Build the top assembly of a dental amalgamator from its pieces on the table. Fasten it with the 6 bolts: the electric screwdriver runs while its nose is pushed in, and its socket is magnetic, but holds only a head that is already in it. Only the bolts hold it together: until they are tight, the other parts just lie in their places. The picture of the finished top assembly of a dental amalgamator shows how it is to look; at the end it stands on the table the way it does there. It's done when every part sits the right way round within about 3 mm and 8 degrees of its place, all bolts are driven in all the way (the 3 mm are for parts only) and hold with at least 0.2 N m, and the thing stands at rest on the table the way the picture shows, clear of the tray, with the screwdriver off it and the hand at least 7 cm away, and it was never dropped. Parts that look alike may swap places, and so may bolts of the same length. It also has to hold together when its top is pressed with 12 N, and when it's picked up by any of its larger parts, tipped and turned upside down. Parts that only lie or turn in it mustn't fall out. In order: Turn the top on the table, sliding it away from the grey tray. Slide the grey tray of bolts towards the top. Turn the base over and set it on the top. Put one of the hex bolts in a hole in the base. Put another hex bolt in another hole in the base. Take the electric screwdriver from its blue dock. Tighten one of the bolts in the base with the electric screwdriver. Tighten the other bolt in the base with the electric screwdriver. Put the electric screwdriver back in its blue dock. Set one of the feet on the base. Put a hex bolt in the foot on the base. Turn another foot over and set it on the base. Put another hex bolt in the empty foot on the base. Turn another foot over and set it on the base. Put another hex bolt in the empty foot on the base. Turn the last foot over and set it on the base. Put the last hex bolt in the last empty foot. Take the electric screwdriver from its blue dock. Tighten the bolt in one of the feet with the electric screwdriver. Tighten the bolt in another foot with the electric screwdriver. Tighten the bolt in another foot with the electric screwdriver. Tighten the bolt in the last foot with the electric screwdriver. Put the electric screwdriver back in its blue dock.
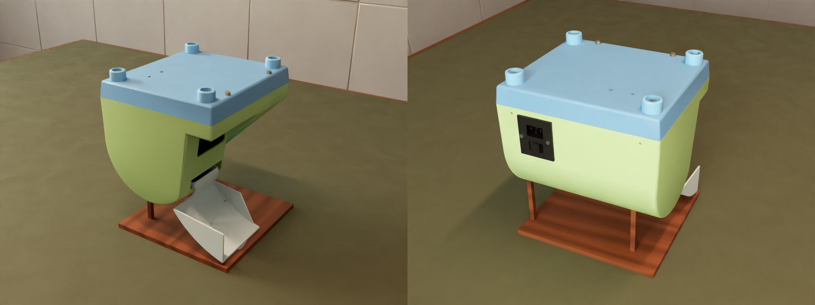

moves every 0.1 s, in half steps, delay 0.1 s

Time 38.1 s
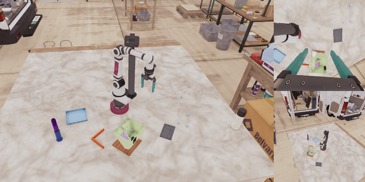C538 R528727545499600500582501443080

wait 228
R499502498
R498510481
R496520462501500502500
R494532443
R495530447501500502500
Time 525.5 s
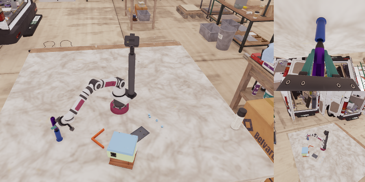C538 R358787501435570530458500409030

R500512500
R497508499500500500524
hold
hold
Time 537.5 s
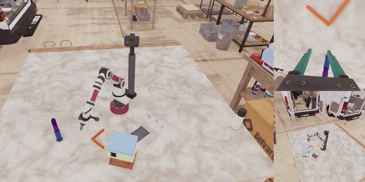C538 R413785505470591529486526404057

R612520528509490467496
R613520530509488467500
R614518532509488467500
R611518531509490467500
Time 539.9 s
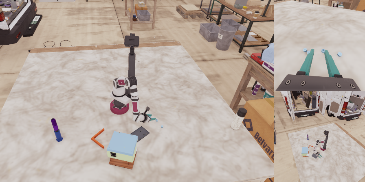C538 R547806552556556560569508428036

R541524517501498482500
R524522509
R511518504
R504510500499502498500
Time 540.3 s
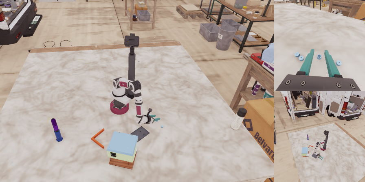C538 R555810555560551562571501430036

hold
hold
hold
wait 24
R499506498500500500503
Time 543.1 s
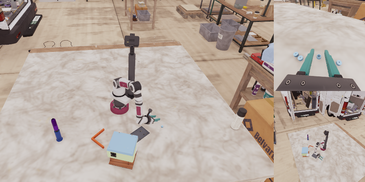C538 R555811555561550561570501429036

R499518498
R498524496500500500496
R498524496
R499520498
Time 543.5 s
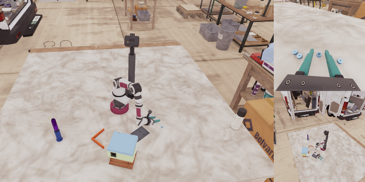C538 R555815554561550561571501429039

R500514500
R500508500
hold
hold
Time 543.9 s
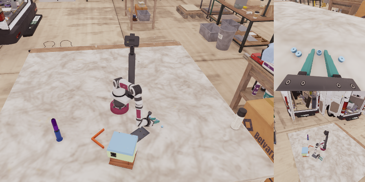C538 R555818554561550561571501429032

R500500500500500500478
hold
hold
hold
hold
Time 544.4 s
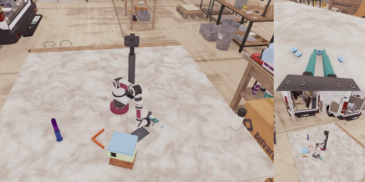C538 R555818554561550561571501429018

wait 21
R499490498
R497474495500502500500
R488458483500508500500
R473448466503518501500
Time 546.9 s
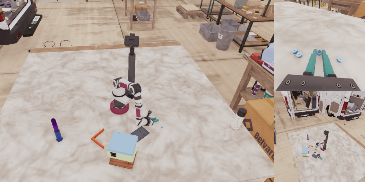C538 R554814553562551560569501428018

R460446450503526501500
R450452439503530501500
R444456435503532501500
R439456434503534501500
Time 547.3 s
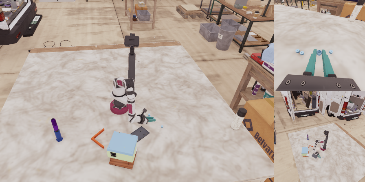C538 R545803542573550547553502415018

R437454434501534502500
R438454436501532502500
R436454433500530500500
R435454431500532500500
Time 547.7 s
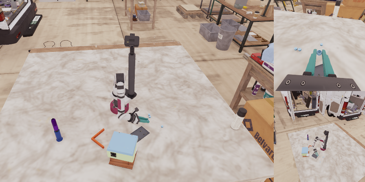C538 R532793528582551528531503405018

R433456430499534503500
R432456432499534503500
R430456433498534501500
R431456435497534499500
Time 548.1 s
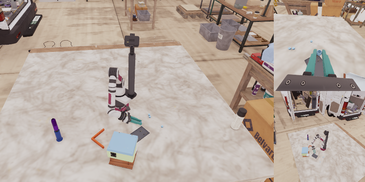C538 R517783513585552507506502400018

R431456435499534498500
R431456435500534500500
R429456436498534501500
R427458437497534499500
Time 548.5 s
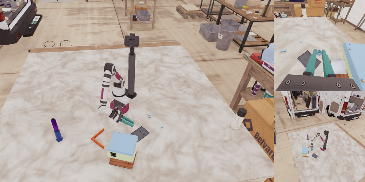C538 R502774499585551485482502402018

R422458437497536499500
R423460438498536501500
R428464443498534501500
R436470452500532500500
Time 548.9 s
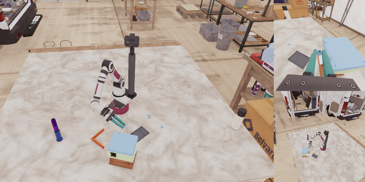C538 R486765486578551464458501409018

R447482461500528500500
R456496467500524500500
R468508477500518500500
R483516488
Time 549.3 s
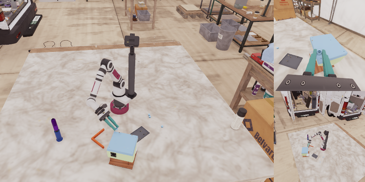C538 R475762479570551450442501419018

R493516494498504501500
hold
hold
hold
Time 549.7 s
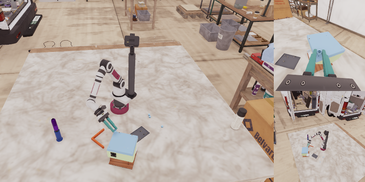C538 R473764477569550448439500421018

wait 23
R500502500
R500508500
R501516502
R501518502
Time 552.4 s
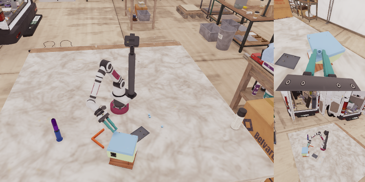C538 R474766478569550448439500421018

R500516500
R499510498
R500506500
R500504500
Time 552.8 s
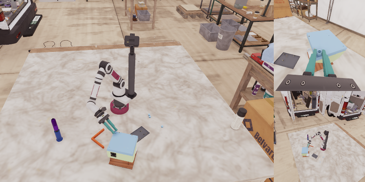C538 R474769477569550448439500421018

R500504500
hold
R500500500500500500514
R500500500500500500507
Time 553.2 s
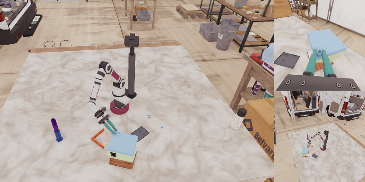C538 R474769477569550448439500421018

hold
hold
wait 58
R500498500
R498484501
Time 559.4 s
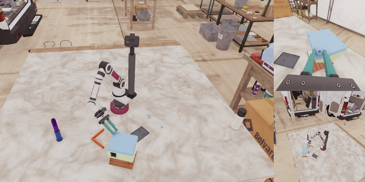C538 R474769477569550448439500421025

R499468503498498501500
R507468506495490504500
R515476509488480508500
R518488511484472508500
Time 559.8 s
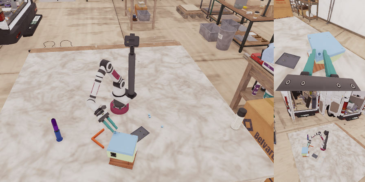C538 R474764478569551449442498419025

R520496515482470508500
R521504517483468510500
R521508517480468509500
R521510517480468509500
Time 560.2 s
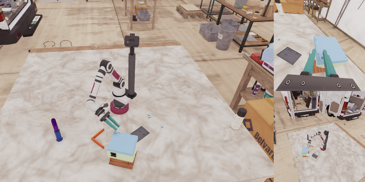C538 R478763481576550458461484409025

R520510519482470508500
R520512519481470507500
R520514519481468507500
R520516519481468507500
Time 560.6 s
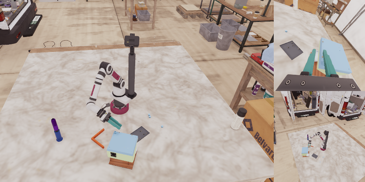C538 R483765485581549469484468407025

R518514520481470507500
R518514520481470507500
R520516519481468507500
R520518519481468507500
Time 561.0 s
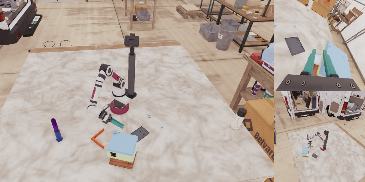C538 R487768490585550481507454411025

R520518519480470509503
R523518520482470508500
R520518519482468508497
R518518520482468508500
